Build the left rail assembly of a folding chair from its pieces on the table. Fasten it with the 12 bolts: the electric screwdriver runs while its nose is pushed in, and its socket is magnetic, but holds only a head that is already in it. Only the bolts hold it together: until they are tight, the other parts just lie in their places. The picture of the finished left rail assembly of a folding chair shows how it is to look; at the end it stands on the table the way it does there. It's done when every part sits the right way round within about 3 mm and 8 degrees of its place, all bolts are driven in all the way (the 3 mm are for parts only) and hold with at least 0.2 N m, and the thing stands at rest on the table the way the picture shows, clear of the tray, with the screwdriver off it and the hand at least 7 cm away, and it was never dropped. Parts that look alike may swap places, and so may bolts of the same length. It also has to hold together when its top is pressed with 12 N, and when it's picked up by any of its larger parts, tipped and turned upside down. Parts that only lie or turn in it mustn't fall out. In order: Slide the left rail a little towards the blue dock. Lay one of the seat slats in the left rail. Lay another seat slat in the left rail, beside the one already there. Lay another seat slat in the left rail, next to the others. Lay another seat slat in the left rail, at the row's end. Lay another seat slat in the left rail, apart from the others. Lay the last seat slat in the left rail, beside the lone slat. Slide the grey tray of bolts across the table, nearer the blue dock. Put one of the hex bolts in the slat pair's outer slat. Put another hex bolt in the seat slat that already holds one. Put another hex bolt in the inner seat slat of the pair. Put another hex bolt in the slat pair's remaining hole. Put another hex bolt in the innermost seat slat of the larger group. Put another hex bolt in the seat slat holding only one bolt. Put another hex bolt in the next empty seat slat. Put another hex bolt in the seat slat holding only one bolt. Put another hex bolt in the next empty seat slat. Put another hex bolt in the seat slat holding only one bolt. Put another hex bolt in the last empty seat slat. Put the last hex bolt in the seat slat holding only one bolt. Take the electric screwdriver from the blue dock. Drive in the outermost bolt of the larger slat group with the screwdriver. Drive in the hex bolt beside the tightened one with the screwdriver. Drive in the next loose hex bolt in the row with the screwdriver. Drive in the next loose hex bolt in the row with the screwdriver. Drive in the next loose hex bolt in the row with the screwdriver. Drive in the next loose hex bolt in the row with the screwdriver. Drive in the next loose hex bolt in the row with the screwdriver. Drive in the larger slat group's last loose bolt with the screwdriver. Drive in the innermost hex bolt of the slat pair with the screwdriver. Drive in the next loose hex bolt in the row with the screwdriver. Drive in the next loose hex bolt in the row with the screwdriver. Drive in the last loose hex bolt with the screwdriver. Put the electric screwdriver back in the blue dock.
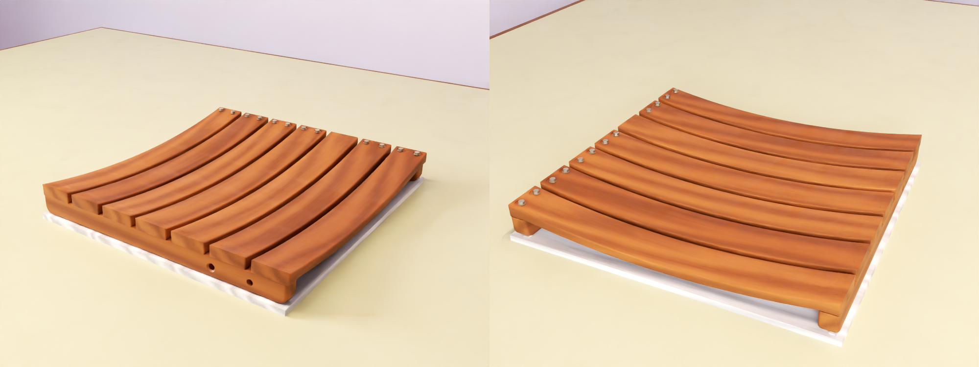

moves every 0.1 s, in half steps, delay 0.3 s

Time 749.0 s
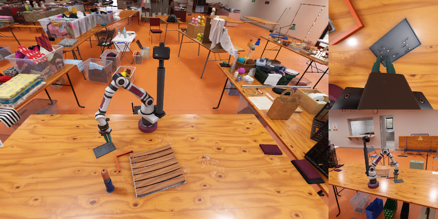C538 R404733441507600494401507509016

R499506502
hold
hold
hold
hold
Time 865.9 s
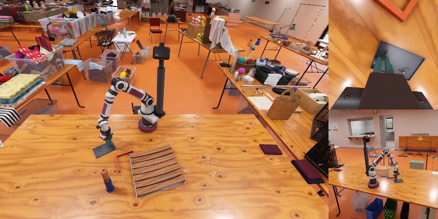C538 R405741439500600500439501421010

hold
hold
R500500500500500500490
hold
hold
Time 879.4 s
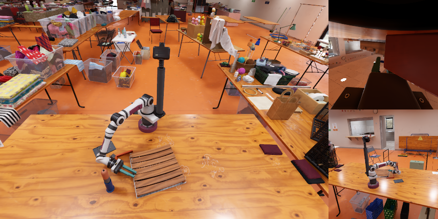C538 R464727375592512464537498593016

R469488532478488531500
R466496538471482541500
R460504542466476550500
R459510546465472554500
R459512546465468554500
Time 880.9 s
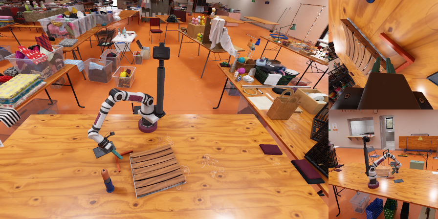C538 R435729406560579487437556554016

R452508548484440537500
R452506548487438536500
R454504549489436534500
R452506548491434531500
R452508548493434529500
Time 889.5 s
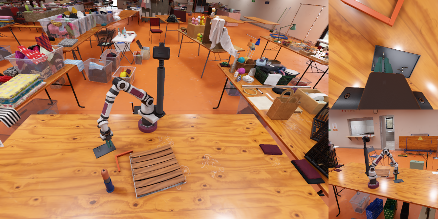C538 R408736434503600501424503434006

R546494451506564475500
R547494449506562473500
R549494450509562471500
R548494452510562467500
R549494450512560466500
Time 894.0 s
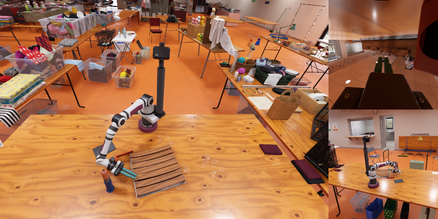C538 R466726370592511464538490592006

R500504500
R500504500
R502504501
R501504502
R499504502
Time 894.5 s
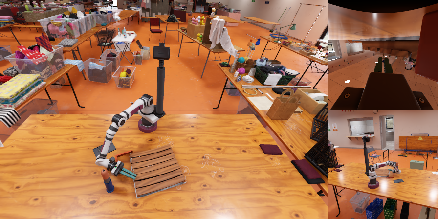C538 R466727370592511464538491592006

hold
R500504500
hold
hold
hold
hold
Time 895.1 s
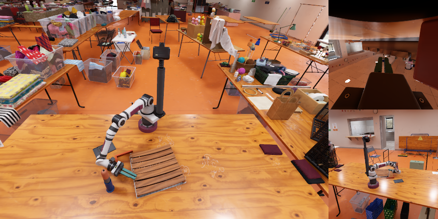C538 R466727370592511464537490592006

hold
hold
hold
R500502500
R499500502499500502500
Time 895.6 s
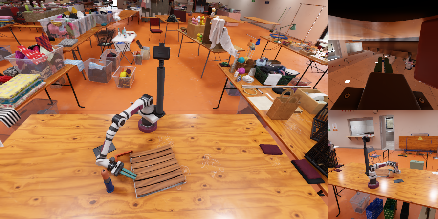C538 R466727370592511464537490592006

R501498502
R499496502499500502500
R500498500
R500502500
R502504501
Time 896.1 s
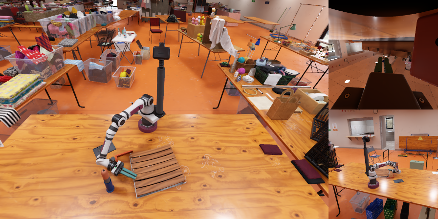C538 R466726370592512463538491592006

R500504500
R500504500
R500504500
hold
hold
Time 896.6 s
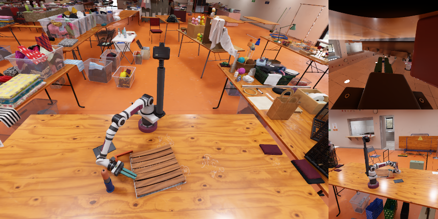C538 R466727370592512463538491592006

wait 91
R500502500
hold
R502502499496500501500
R503502497494500500500
R505502497494500500500
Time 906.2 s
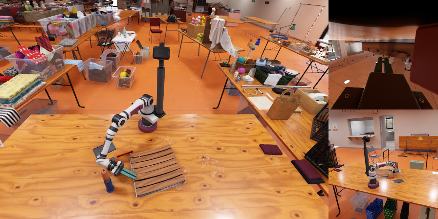C538 R466728370592512464538491592006

R502502499498500501515
R502502501500500500510
hold
hold
hold
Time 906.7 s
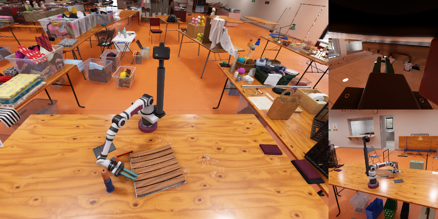C538 R467728370592511463538495592019

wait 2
R498498501
R494496500
R491492503
R488484507500500500484
R476480516505500506500
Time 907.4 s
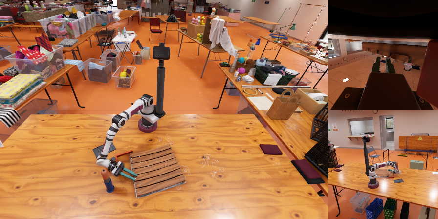C538 R466728370592511463538495592016

R461480524511500512500
R445486537521500521500
R430494550529500530500
R417504558535502536500
R409512564537504543500
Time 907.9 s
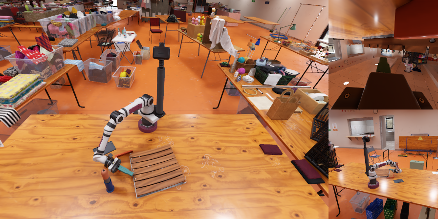C538 R460724374591518463539492592000

R406516567538506547500
R404516569536508547500
R401516570536508547500
R401516570535510548500
R399514570533512550500
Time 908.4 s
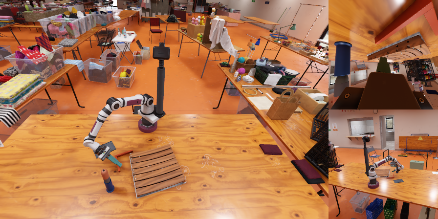C538 R438726390576559471548480585000

R399512571529512549500
R398512573527512548500
R396510573525514547500
R397510569522516544500
R403510562519514541500
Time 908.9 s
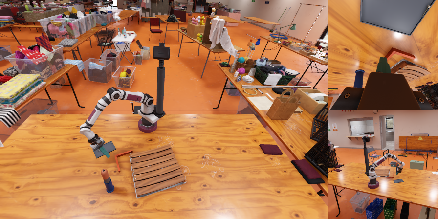C538 R409730410538591487567482572000

R418512555516512536500
R437514543512510529500
R457516531507506519500
R474514517503504511500
R489510507502502507500
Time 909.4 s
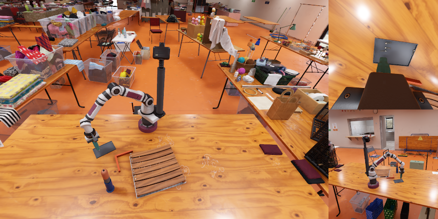C538 R388733425508600498578495562000

hold
hold
hold
hold
hold
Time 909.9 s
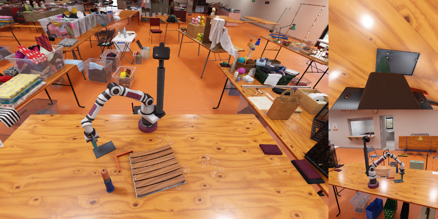C538 R384735428501600500580500560000

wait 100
R500502500
R498508499
R498516499
R500522500
R500526500
R500522500
R500512500
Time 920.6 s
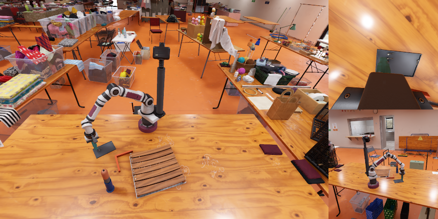C538 R383737428501600500580500560000

R505504504
R510502507
R512500510
R512500510
R514500510
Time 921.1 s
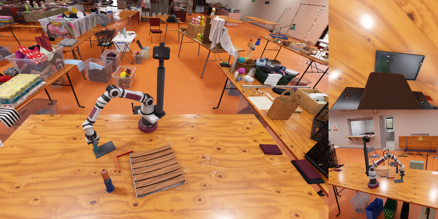C538 R384741428500600500580500560000

R517500512
R517500512
R515500511
R515500511500496500500
R515498513500492500500
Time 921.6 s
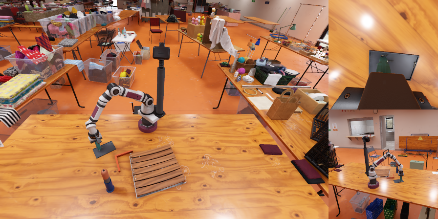C538 R388741431500600500580500560000

R515498513501486498500
R513500512502484499500
R512500510502484501500
R510498509500486500500
R505490506
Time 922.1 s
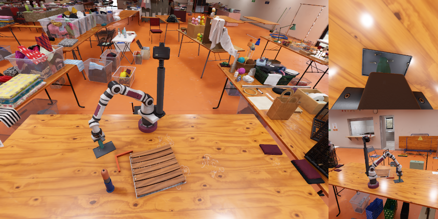C538 R392741434501600500575500566000

R500478500500496500500
R497472497
R497474497
R497484497
hold
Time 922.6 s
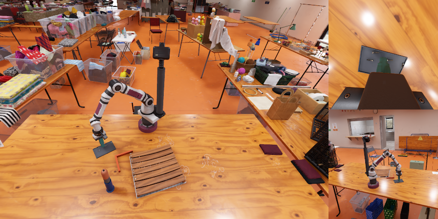C538 R393738436500600500569500572000

R500500500
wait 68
R500500500500504500516
R500500500500512500500
R502500501500522500500
R502500501500534500500
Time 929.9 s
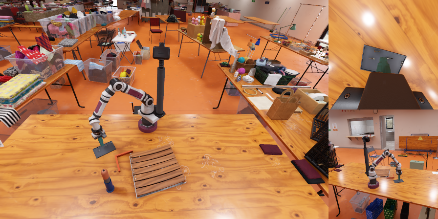C538 R393735435500600500569500572000

R502500501500548500500
R502500501500558500500
R504500501500562500500
R504502501500564500500
R504502501500564500500
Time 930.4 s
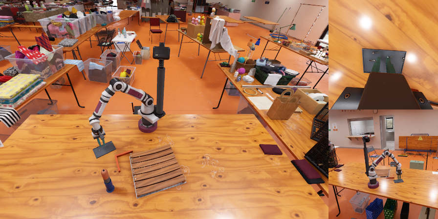C538 R393735435500600500585500552016

R503502503500566500500
R503500503500564500500
R504500501500564500500
R504500501500564500500
R504502501500566500500
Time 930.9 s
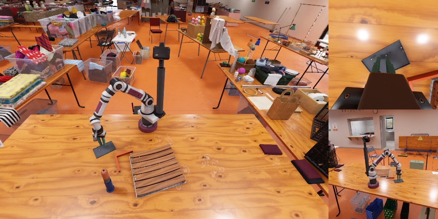C538 R394736436500600500600500496016

R503502503500560500500
R503500503500552500500
R503500503500542500500
R502500501500530500500
R500500500500516500500
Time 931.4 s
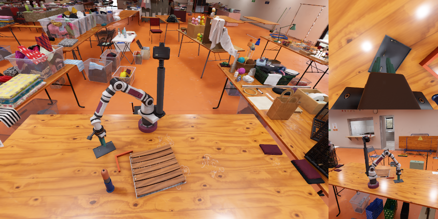C538 R395736436501600500581500442016

R500500500
hold
hold
R500500500500500500500
hold
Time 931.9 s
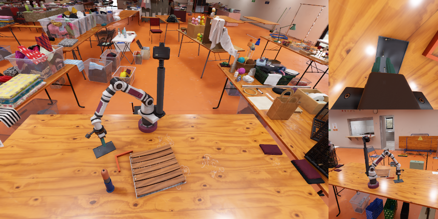C538 R395736437501600500566500425016

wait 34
R500502500500500500494
R499508502
R498514501
R498520499
R500522500
R500518500
R498512499
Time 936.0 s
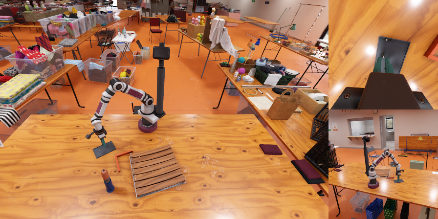C538 R395738437501600500566500425010

hold
hold
R500500500500502500490
hold
R500500500500500500500
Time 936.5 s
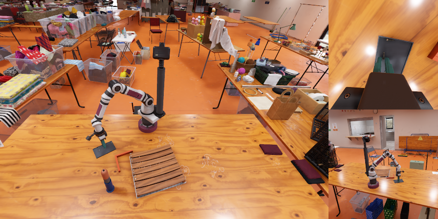C538 R395741437501600500566500425010

hold
hold
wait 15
R500496500
R502490499
R506480494499496498500
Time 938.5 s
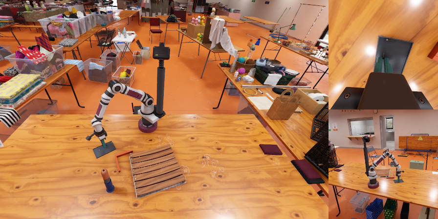C538 R395741437501600500565500424006

R513470485497490495500
R530468471495478490500
R548470458493466483500
R563476444487456475500
R573486432480448469500
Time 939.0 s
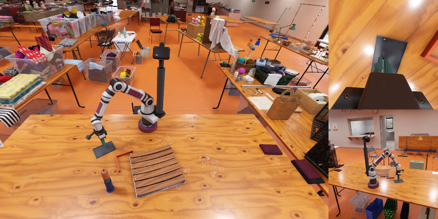C538 R397737434503600499569497428006

R577492425475444467500
R580492422468444467500
R580490422464448466500
R578488423460450467500
R577486425455452469500
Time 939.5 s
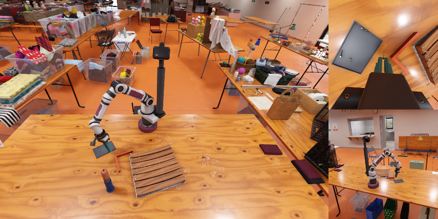C538 R415732418528596491589471466006

R577486427451456470500
R574486429446460471500
R572488430444462472500
R570488429441466474500
R568488427439470475500
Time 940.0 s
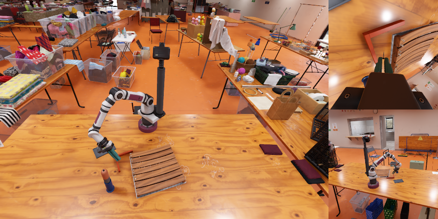C538 R435728399559578477581445521006

R568486429436474478500
R569484433435478480500
R566484434432484481500
R560486435434486484500
R550492444441490488500
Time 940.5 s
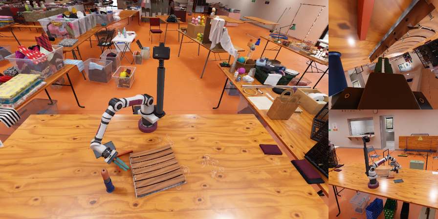C538 R453725380581547464556456570006

R543500455449494491500
R530510470462498493500
R518516481476500495500
R509516490
R503512497
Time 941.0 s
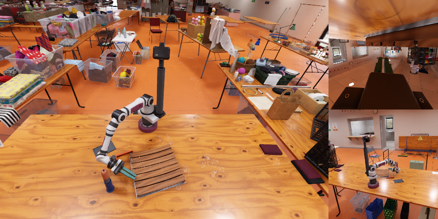C538 R467723366589516457544492589006

R500508500
hold
hold
hold
hold
